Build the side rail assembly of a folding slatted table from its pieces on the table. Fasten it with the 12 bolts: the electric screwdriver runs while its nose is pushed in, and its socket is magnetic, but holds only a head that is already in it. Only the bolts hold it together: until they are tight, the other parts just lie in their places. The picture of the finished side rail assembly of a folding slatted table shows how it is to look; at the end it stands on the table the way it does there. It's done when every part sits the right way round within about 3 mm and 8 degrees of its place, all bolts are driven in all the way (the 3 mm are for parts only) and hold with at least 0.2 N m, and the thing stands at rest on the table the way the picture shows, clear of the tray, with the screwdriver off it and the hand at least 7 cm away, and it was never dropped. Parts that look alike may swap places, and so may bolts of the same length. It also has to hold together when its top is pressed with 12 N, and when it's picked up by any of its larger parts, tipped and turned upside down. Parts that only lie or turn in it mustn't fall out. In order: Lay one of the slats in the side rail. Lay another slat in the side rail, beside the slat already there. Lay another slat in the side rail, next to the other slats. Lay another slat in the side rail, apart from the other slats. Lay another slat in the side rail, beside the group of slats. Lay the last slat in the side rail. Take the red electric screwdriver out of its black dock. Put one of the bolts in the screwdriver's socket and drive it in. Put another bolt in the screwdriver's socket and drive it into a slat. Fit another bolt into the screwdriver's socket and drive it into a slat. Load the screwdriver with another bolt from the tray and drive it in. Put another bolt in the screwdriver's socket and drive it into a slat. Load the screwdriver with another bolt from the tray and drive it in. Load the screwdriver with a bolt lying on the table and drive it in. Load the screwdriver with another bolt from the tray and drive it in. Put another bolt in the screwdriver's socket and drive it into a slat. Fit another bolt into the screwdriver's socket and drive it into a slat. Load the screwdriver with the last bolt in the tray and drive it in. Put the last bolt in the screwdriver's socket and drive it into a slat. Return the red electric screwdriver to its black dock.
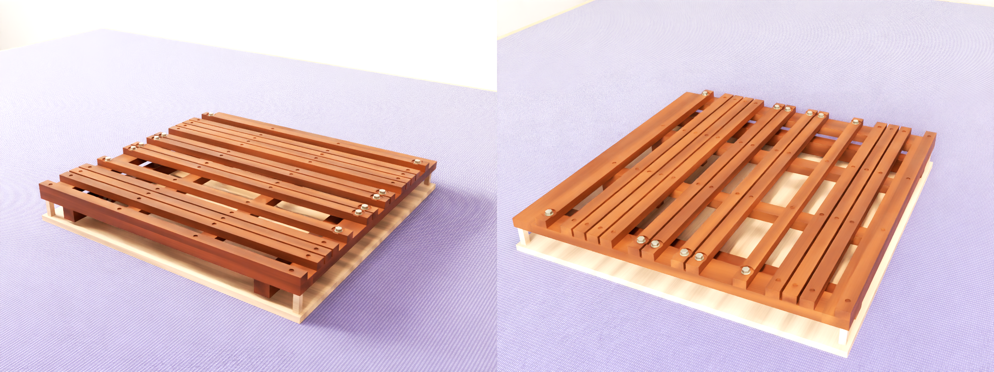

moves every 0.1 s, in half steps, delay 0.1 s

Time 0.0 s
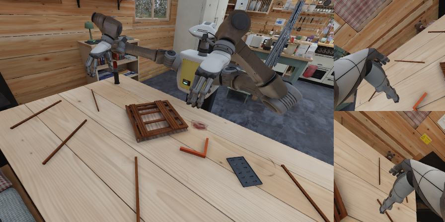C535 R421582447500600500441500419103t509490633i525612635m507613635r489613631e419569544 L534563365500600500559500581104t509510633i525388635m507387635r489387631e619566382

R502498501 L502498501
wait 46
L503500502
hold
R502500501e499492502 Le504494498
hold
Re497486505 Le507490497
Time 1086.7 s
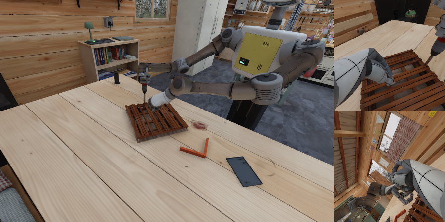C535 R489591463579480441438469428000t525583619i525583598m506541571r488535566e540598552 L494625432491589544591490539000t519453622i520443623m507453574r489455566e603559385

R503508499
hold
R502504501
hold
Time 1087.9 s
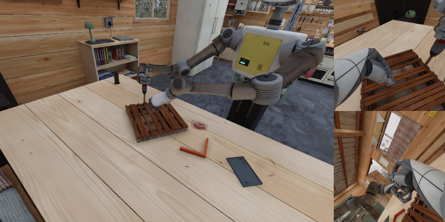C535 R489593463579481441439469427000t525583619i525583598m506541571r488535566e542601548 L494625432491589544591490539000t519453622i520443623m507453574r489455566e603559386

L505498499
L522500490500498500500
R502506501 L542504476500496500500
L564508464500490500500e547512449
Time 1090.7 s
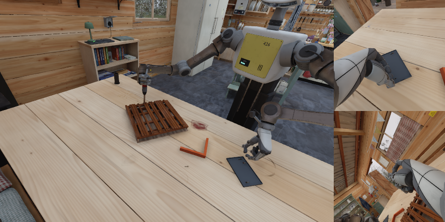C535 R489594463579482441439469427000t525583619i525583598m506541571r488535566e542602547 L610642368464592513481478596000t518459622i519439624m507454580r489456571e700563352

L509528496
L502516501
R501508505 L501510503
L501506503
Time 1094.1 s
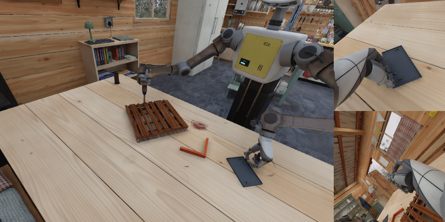C535 R489594463579483441439469427000t525583619i525583598m506541570r488535566e542602547 L613649367465593513479479595000t518459622i519439624m507454580r489456571e700566353

L499468497498500499500
L491462476496502495500e490468489
L484468449491504492500
L479478427488506488500
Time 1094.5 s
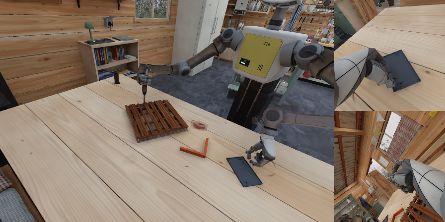C535 R489594463579482441439469427000t525583619i525583598m506540570r488535566e542601547 L611642361467594510480483596000t518459622i519439624m507454580r489456571e699561351

R501510503 L478490419487506487500
L482502429488504488500
L486516445491504492500
L492520467493502496500e482508499
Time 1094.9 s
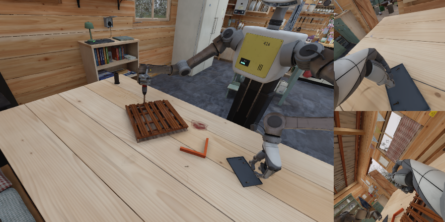C535 R489594463579483441439469427000t525583619i525583598m506541570r488535566e542601547 L608642347475597505482491598000t518459622i519439624m507454580r489456571e696559350

L497520489
L500514500498500499500
L499512502
R500508504 L499508502
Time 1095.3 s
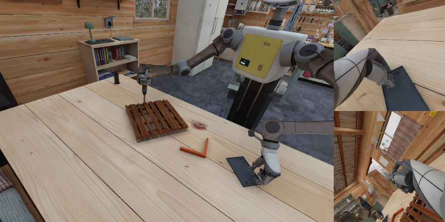C535 R489594463579483441439469427000t525583619i525583598m506541570r488535566e542602547 L607647343477597503482493598000t518459622i519439624m507454580r489456571e694561350

L501506503
hold
hold
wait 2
L499500502
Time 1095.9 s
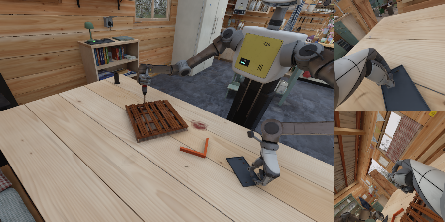C535 R489594463579483441439469427000t525583619i525583598m506540570r488535566e542602547 L608648344477597503482493598000t518459622i519439624m507454580r489456571e693562350

hold
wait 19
L497498501t500502500i500499500
L493500500
L488502500t500503500i500497500
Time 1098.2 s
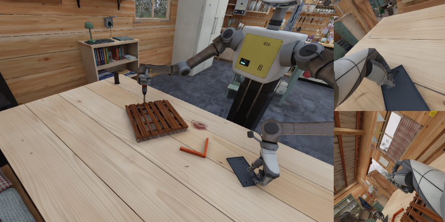C535 R489594463579483441439469427000t525583619i525583598m506540570r488535566e542602547 L607648343477597503482493598000t518460622i519438624m507453580r489456571e693562350

L487504499
L485504498t499503500i499497500
L485504498
L487502499t499503500i499497500
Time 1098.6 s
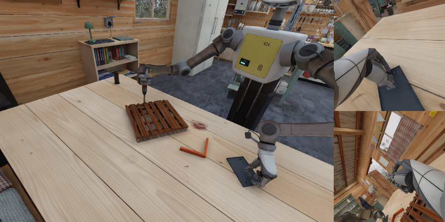C535 R489594463579483441439469427000t525583619i525583598m506540570r488535566e542602547 L604649343477597503482493598003t517463622i519435624m507453581r489456571e690564350

L487502499i500498500
L489504498t500501500
L493506500
L499506502
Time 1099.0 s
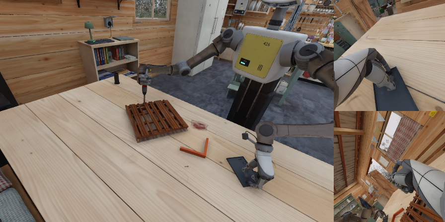C535 R489594463579483441439469427000t525583619i525583598m506540570r488535566e542602547 L602650342477597503482493598006t517465622i518433624m507453581r489456571e689565350

L501506503
L501504503
L499502506
L499502509
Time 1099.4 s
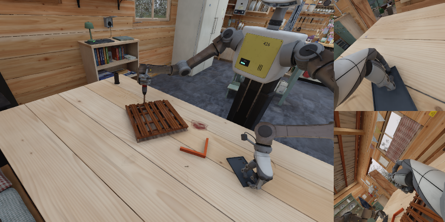C535 R489594463579483441439469427000t525583619i525583598m506540570r488535566e542602547 L602651342477597502482493598006t517465622i519433623m507453581r489456571e688566350

L498502511
L499500509
L499500509
L502496508
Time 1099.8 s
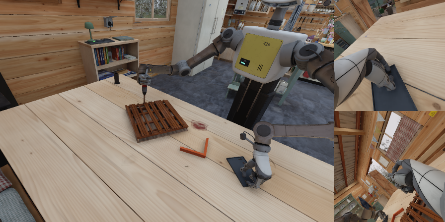C535 R489594463579483441439469427000t525583619i525583598m506541570r488535566e542602547 L601652344477597502482493598006t517465622i519433624m507453581r489456571e688567351

L510490506t500498499i500502499m500500498r500500499
L517486503m500500497r500500497
L520486502t500498500m500500497r500500497e512482496
L520488502m500500497r500500497
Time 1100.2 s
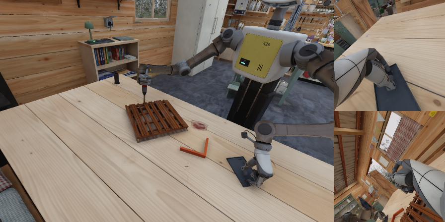C535 R489594463579483441439469427000t525583619i525583598m506540570r488535566e542602547 L604650345477597502482493598003t517464621i519435623m507453578r489456569e690565350

L518488501i500501500m500500497r500499498
L515488502t500499500
Li500501500
Lt500499500i500501500
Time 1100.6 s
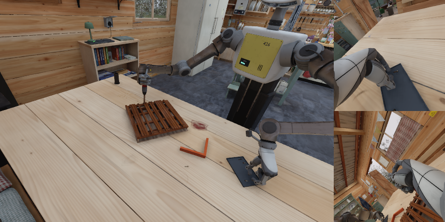C535 R489594463579483441439469427000t525583619i525583598m506540570r488535566e542602547 L607648345477597503482493598002t517463622i519436623m507453575r489456567e693562350

Lt500499500
Li500501500
Lt500499500
Li500501500
Lt500499500i500501500
hold
Lt500499500i500501500
Li500501500
Lt500499500
Li500501500
Lt500499500i500501500
hold
Lt500499500i500501500
Li500502500
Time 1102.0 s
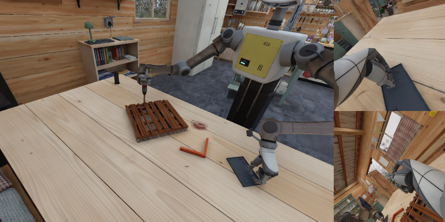C535 R489594463579483441439469427000t525583619i525583598m506540570r488535566e542602547 L607648345477597503482493598000t518459622i519440623m507453575r489456567e693562350

Lt500499500
Lt500499500
Lt500501501i500499501m500501504r500501505
hold
Lm500500502
Lm500499502
hold
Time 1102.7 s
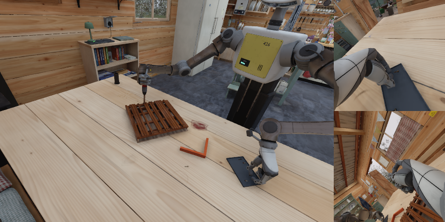C535 R489594463579483441439469427000t525583619i525583598m506540570r488535566e542602547 L607648345477597503482493598000t518460623i519439624m507454579r489457572e693562350

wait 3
L501494503
L501480503
L503468511501502503500
L512470535506504506500
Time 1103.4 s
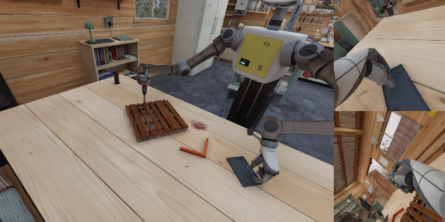C535 R489594463579483441439469427000t525583619i525583598m506541570r488535566e542602547 L607644346476597503483493598000t518460623i519439624m507454579r489457572e694560350

L521480559509506508500
L526490574513506510500e528492503
L527502576513506510500
L522516564513506510500
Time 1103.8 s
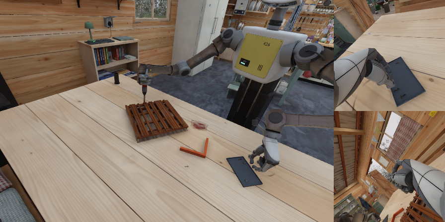C535 R489594463579483441439469427000t525583619i525583598m506540570r488535566e542602547 L612642360470595511488485598000t518460623i519438624m507454579r489457572e700559350

L518526548510506506500
L510526527507504504500
L503520511
L501514503
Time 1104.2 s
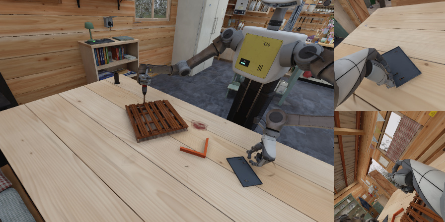C535 R489594463579483441439469427000t525583619i525583598m506540570r488535566e542602547 L614647367467593517491479597000t518460623i519438624m507454579r489457572e703562352

L500508500
L500504500
L499502502
L499502502
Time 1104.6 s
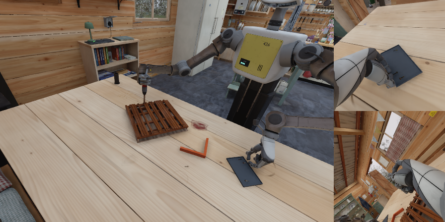C535 R489594463579483441439469427000t525583619i525583598m506540570r488535566e542602547 L614649367467593517491479597000t518460623i519438624m507454579r489457572e703563352

hold
hold
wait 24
L495502501
L490506501
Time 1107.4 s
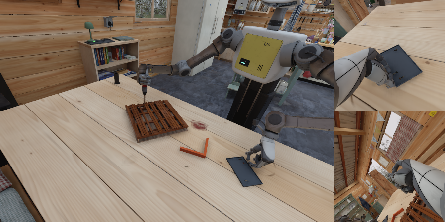C535 R489594463579483441439469427000t525583619i525583598m506540570r488535566e542602547 L614649367467593517491479597000t518460623i519438624m507454579r489457572e703564352

L486508501
L484508500
L488508500
L496508500
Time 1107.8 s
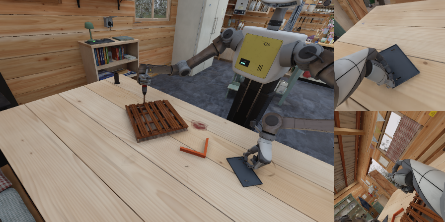C535 R489594463579483441439469427000t525583619i525583598m506540570r488535566e542602547 L611651367467593517491479597000t518460623i519438624m507454579r489457572e701566353

L501508503
L501506503
L501506503
L501508503e493498500
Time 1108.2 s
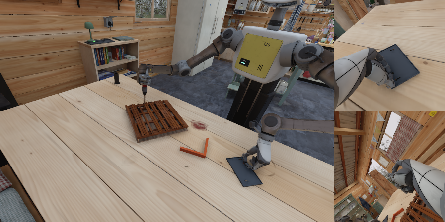C535 R489594463579483441439469427000t525583619i525583598m506540570r488535566e542602547 L611652366466593516491479597000t518460623i520440623m507454579r489457572e701567353

R501508503
Lt500498500i499499502
Lt501494500i500502502
hold
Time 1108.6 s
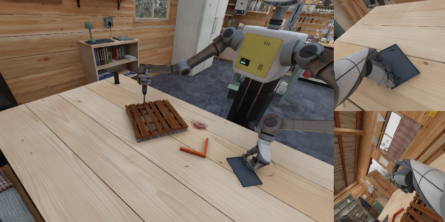C535 R489594463579483441439469427000t525583619i525583598m506540570r488535566e542601547 L611652366466593516491480598000t518458623i520442623m507454579r489457572e700566353

Li500503501
Lt500496498i500501499r500500499
R501510503 Lt500495498i500503498m500500497r500500497
hold
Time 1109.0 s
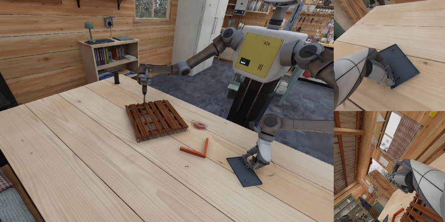C535 R489594463579483441439469427000t525583619i525583598m506540570r488535566e542601547 L611652366466593517491479597000t519455622i520444623m507453579r489456570e700566353

R501508503 L502502504t501494498m500500496r500500497
L502500504m500500497r500500497
L501496503m500500497r500500497
R500508504 L502490501t500496498m500500497r500500497
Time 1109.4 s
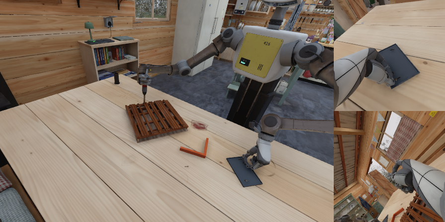C535 R489594463579483441439469427000t525583619i525583598m506540570r488535566e542601547 L611652367467593517491479597000t519455622i520443623m507453574r489456566e700566353

L502484501t500495498i501504498m500500497r500499497
L501482503t500495498m500500497r500499497
L499482502t500495498m500499497
L499482502t500495498r500499498
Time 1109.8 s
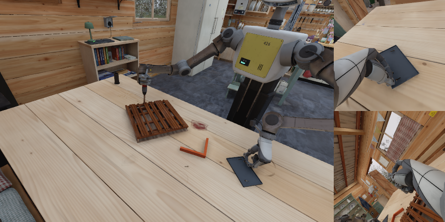C535 R489594463579483441439469427000t525583619i525583598m506540570r488535566e542601547 L611649367467593517491479597000t519455622i520443623m507453570r489455563e701564352

L499486502t500495498m500499498
Lt500495498r500499499
Lt500495498r500499499
Lt500496498
Lt500496498
Lt500496498
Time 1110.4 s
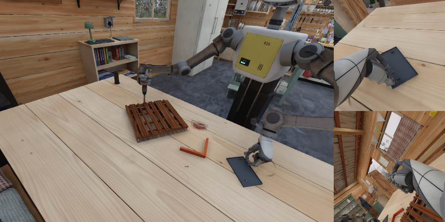C535 R489594463579483441439469427000t525583619i525583598m506540570r488535566e542601547 L611647367467593517491479597000t519455622i520443623m507452568r489454561e701563352

Lt500495498
Lt500495498
Lt500495498
Lt500496498
Lt500496498
Lt500496498
Lt500495498
Lt500495498
Lt500496498
Lt500496498
Lt500496498
Lt500496498
Lt500495499
Lt500495499
Lt500496498
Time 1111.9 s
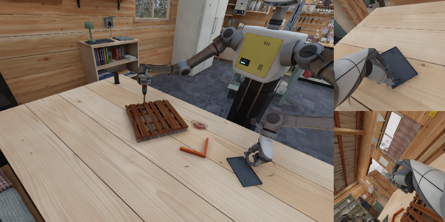C535 R489594463579483441439469427000t525583619i525583598m506540570r488535566e542601547 L611647367467593517491479597000t519454623i520443623m507452568r489454561e701563352

Lt500496498
Lt500496498i501505497
Lt500496498
Lt500496498
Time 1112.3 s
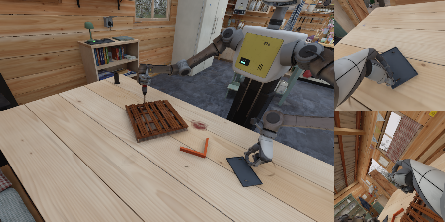C535 R489594463579483441439469427000t525583619i525583598m506540570r488535566e542601547 L611647367467593517491479597000t519454622i520443623m507452568r489454561e701563352

Lt500496498
Lt500496499
Lt500496499
Lt500496498
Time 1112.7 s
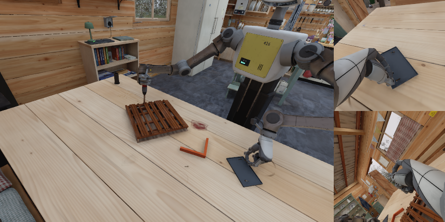C535 R489594463579483441439469427000t525583619i525583598m506540570r488535566e542601547 L611647367467593517491479597000t519455622i520443623m507452568r489454561e701563352

Lt500496498
Lt500496498
Lt500496499
Lt500496499
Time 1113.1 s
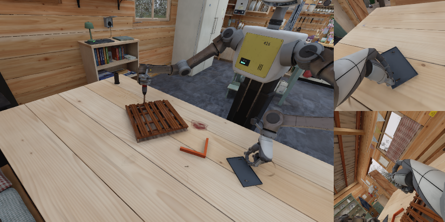C535 R489594463579483441439469427000t525583619i525583598m506540570r488535566e542601547 L611647367467593517491479597000t519455622i520443623m507452568r489454561e701563352

Lt500496499
Lt500496498
Lt500496498
Lt500496498
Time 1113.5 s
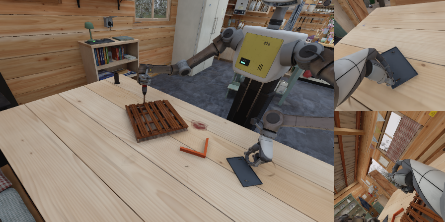C535 R489594463579483441439469427000t525583619i525583598m506540570r488535566e542601547 L611647367467593517491479597000t519455622i520443623m507452568r489454561e701563352

Lt500496498
Lt500496499
Lt500496499
Lt500496499
Lt500496498
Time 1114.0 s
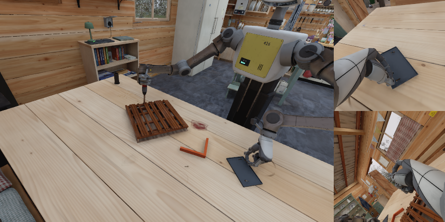C535 R489594463579483441439469427000t525583619i525583598m506540570r488535566e542601547 L611647367467593517491479597000t519455623i520443623m507452568r489454561e701563352

Lt500496498
Lt500496498
Lt500496498
Lt500496499
Lt500496499
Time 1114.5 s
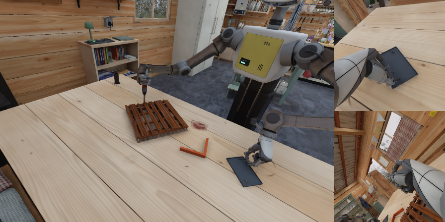C535 R489594463579483441439469427000t525583619i525583598m506540570r488535566e542601547 L611647367467593517491479597000t519455622i520443623m507452568r489454561e701563352

Lt500496499
Lt500496498
Lt500496498
Lt500496498
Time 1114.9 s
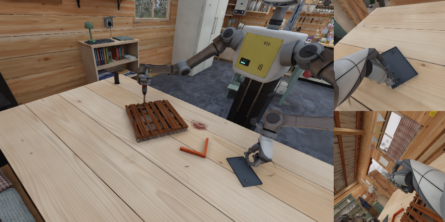C535 R489594463579483441439469427000t525583619i525583598m506540570r488535566e542601547 L611647367467593517491479597000t519455622i520443623m507452568r489454561e701563352

Lt500496498
Lt500496499
Lt500496499
Lt500496499
Lt500496498
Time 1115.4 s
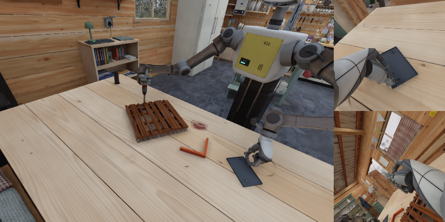C535 R489594463579483441439469427000t525583619i525583598m506540570r488535566e542601547 L611647367467593517491479597000t519455622i520443623m507452568r489454561e701563352

Lt500496498
Lt500496498
Lt500496498
Lt500496499
Lt500496499
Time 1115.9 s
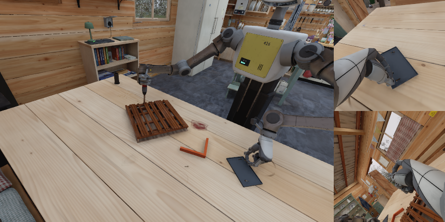C535 R489594463579483441439469427000t525583619i525583598m506540570r488535566e542601547 L611647367467593517491479597000t519455622i520443623m507452568r489454561e701563352

Lt500496499
R501504503 L497496498t500496498
R501498503 L491490495t500496498
R500492504 L489486496501502503500t500496498
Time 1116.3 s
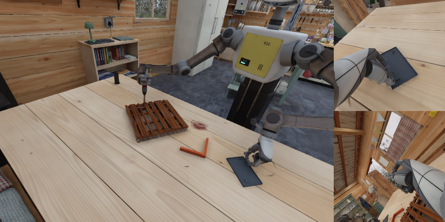C535 R489594463579482441439469427000t525583619i525583598m506540570r488535566e542601547 L610647366467593517491479597000t519455622i520443623m507452568r489454561e700563352

R501490505 L489486496501502505500t500496498
R502490504 L491488495500502507500t500496499
R502490504 L493490496499502509500t500496499
R503488502498498499500 L495490497499502509500t500496499
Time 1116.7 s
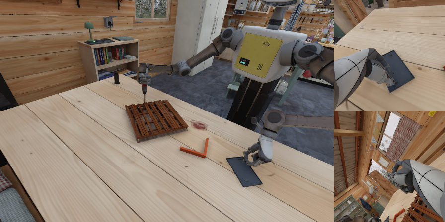C535 R488592463579480441438470427000t525583620i525583598m506540570r488535565e542602548 L607644365463591518494478597000t519455622i520443623m507452568r489454561e702561352

R505490503500494500500 L495490497499502509500t500496498
R504494505500492500500 L493490496501502510500t500496498
R501496505500492500500 L491490495501502510500t500496498
R501496503501498503500 L490488494500502512500t500496498
